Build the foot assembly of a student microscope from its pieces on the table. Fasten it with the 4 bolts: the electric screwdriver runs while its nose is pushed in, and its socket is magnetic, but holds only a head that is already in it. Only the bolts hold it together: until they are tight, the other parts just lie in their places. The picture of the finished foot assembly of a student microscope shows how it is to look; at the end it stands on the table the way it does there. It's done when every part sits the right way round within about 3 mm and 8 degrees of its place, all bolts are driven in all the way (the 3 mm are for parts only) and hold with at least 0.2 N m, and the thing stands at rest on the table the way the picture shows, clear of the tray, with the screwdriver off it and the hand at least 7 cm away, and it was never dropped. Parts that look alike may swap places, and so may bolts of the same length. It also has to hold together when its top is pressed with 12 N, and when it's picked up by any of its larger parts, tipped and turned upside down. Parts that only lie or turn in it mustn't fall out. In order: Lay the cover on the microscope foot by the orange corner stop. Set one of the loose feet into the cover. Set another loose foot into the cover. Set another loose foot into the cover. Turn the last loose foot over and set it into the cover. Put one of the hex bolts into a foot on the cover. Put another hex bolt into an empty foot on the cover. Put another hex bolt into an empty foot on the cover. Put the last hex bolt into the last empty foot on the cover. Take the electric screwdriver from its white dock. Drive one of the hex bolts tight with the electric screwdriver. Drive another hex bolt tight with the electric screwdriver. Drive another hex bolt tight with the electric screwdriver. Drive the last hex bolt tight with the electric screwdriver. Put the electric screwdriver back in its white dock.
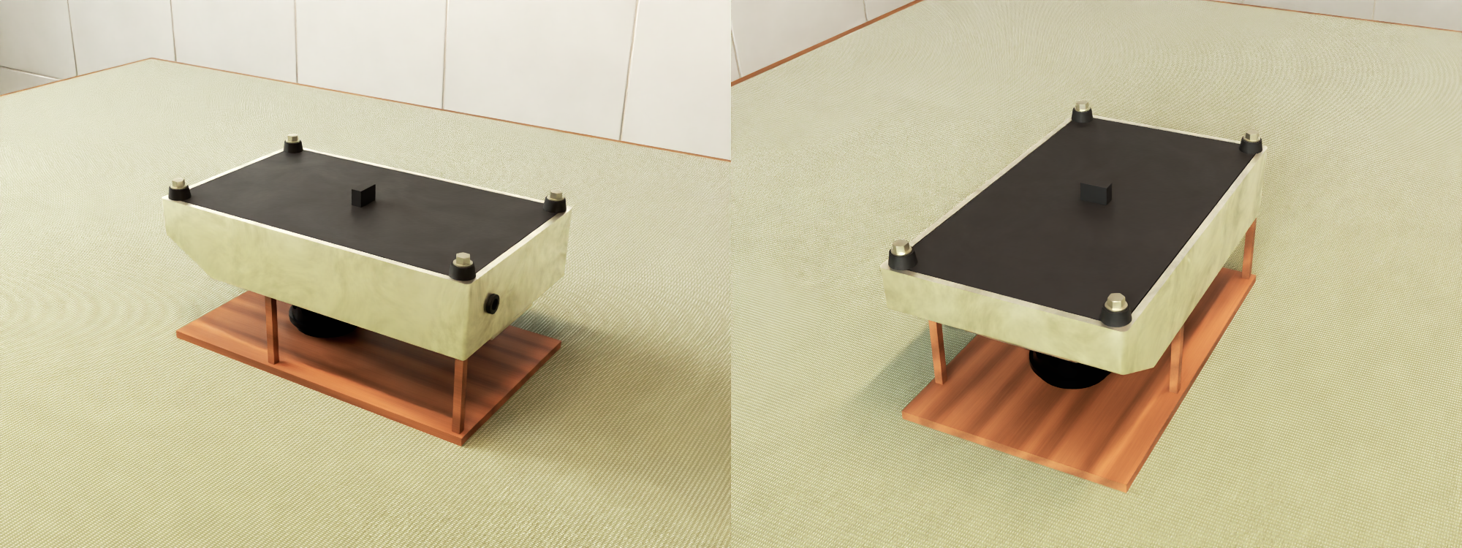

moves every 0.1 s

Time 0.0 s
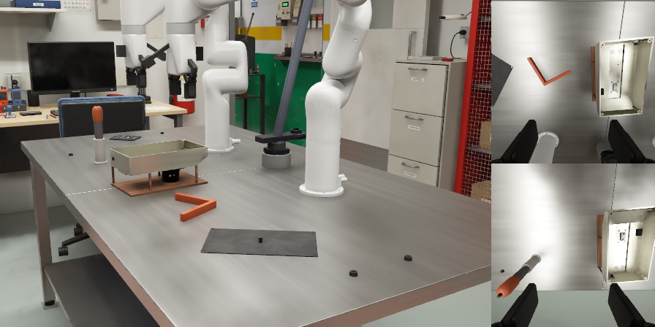C513 R416539678500600499549499413089e467469771 L461539604500600500451500587089e568469607

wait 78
L500500500500500500460
R497500502500501500500 L500501495500499500460
R493500505500502500460 L501502489500498500460
R483499513500507500460 L502506476500495500460
R474499521500511500460 L502509464500492500460
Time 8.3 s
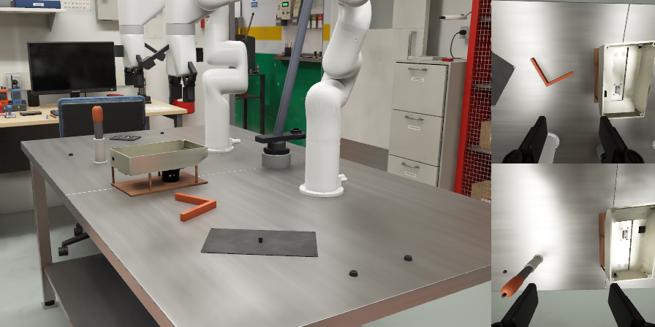C513 R413539680500600500545500411088e467469772 L461540599500600500448500585065e568469607

R464500528500515500460 L503513452500489500460
R460502532500518500460 L504515447500488500468
R459503533500519500460 L508516447500488500500
R458504533500519500464 L511517449500488500500
R458506532500519500500 L515518449500487500500
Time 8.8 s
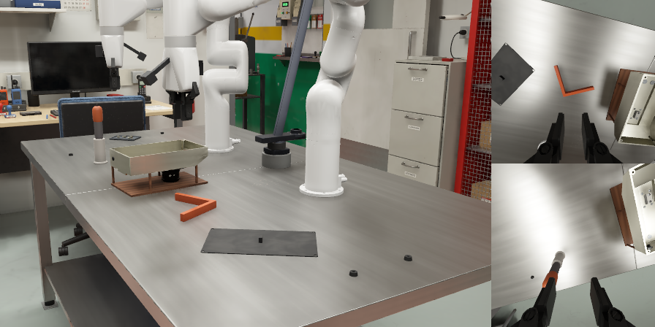C513 R393540696500600499516499401043e468469772 L465547573500600501431500573024e564468608

R457508532500519500500 L518520450500487500500
R458511532500518500500 L521521452499488501500
R458513531500519500500 L524523454499488500500
R459516532500519500500 L526523456500488500500
R461518530500519501500 L529524459500487500500
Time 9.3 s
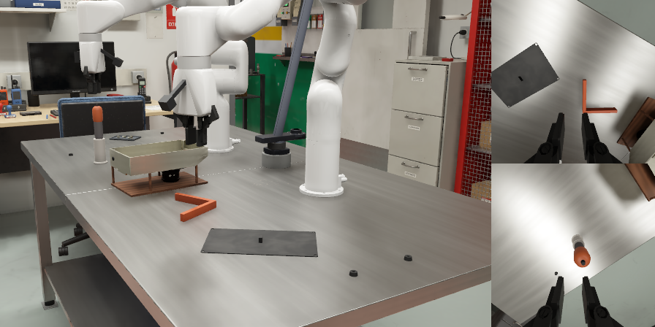C513 R371546713501600499482499402025e465468759 L476559548500600501417500556024e559468608

R462522529501519501500 L532525462499487500500
R463526528500519501500 L533527466499488500500
R465532526500518500500e479515455 L534528467500488500500
R466535527500519501500 L535532470500487500500
R471539521500519501500 L536534472499487500500
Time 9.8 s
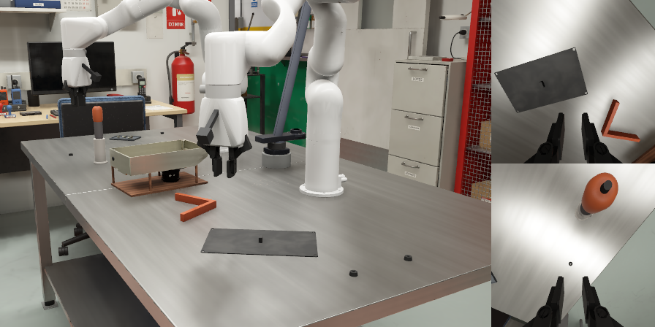C513 R352560726501600500450500413025e455474738 L493573530500600501406500535024e552468607

R473542521500520501500 L536538477499488500500
R479545515500519500500 L532540481499488501500
R483550513500519500500e474524480 L530544485500488500500
R487549510499518501500 L522541490500490500500
R491550507500518501500 L514537495499492500500e479511483
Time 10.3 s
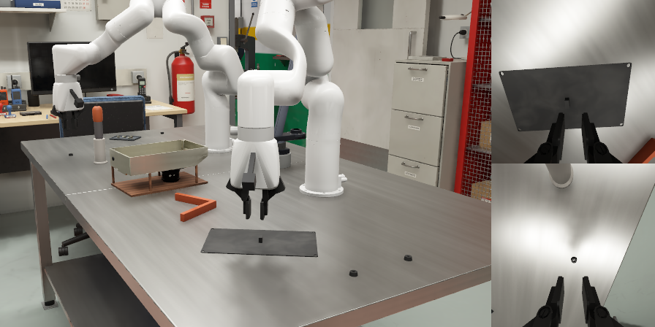C513 R341583735501600500424500435025e441486727 L509594521500600501401500515024e534473603

R495545504500515501500 L507528498499495500500
R498539500500512501500 L502517499e498504489
R500525501499507501500 L497506500
R501516499499503500500 L499502500500499501500
R500506500500501501500 L498500501
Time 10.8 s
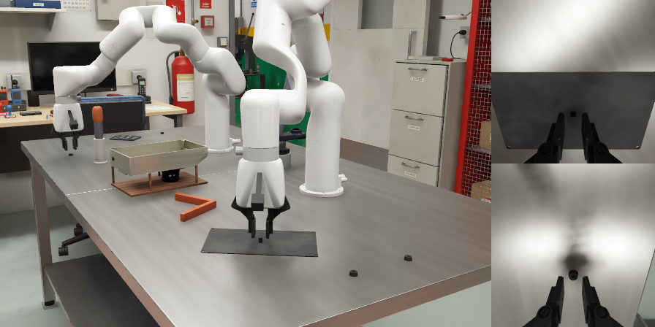C513 R339600737500600500413500451025e434494723 L511602520500600501401500510024e532475598

hold
R501501498
hold
hold
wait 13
L501503500499500499500
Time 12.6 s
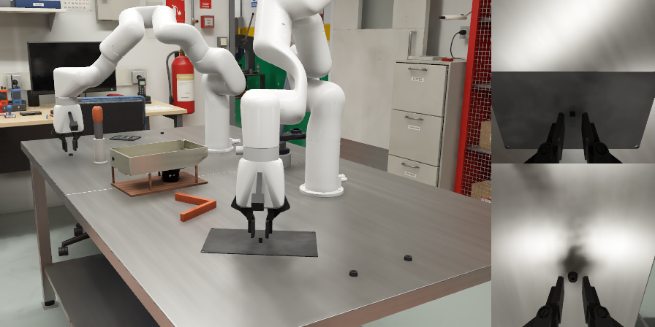C513 R340601736500600500413500451025e434494723 L511602520500600501400500510024e532475598

L501507501
L501508502
L501505501500500500476
L500502500
hold
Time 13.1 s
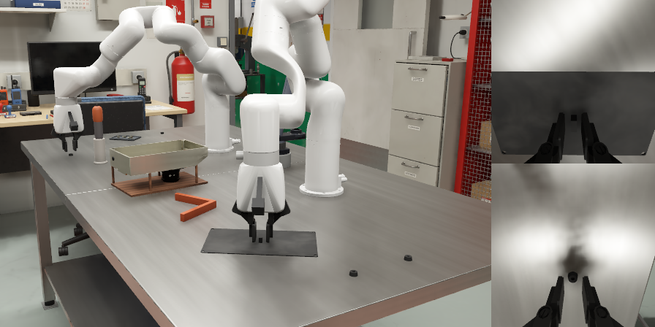C513 R340601736500600500413500451025e434494723 L511605521501600500400501510019e530476598

hold
hold
hold
hold
hold
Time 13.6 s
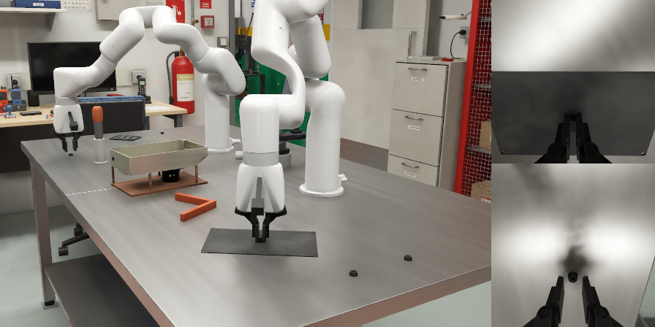C513 R340601736500600500413500451025e434494723 L511605521501600500400501510008e530476598

hold
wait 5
Le519496490
hold
hold
L500500500
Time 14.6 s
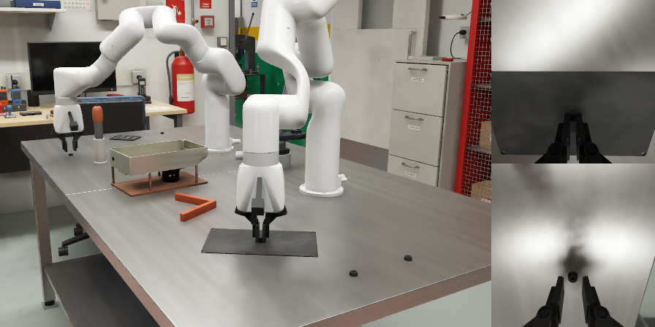C513 R340601736500600500413500451025e434494723 L511605521501600500400501510007e535475595

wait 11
L500499500
L500496500
L500490500
L499478499
L495466502500498501500
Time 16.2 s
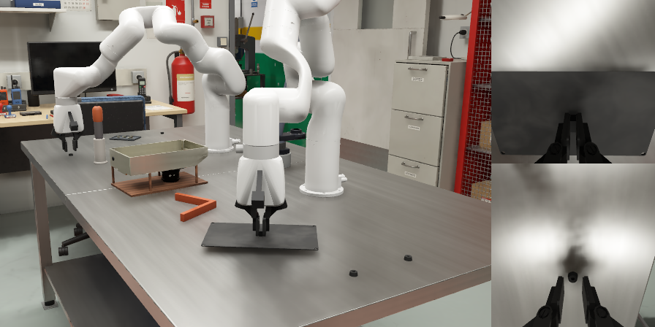C513 R340601736500600500413500451025e434494723 L511599521501600500400501509007e537473597

L487461509500496501500
L478462517500494500500
L472468524500494499500
L469473528500494500500
L467477532500494500500
